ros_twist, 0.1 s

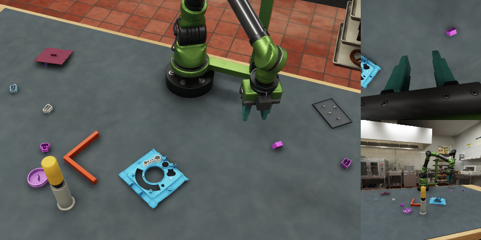R 240 267 181, -10 -5 -99, -44 90 0, 41. Camera 990 333 993, -61 -23 -76, -35 94 0

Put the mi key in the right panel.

twist: {linear: {x: -0.073, y: 0.146, z: -0.177}, angular: {x: -0.07, y: 0.15, z: 0.38}}
gripper: {position: 0.041}
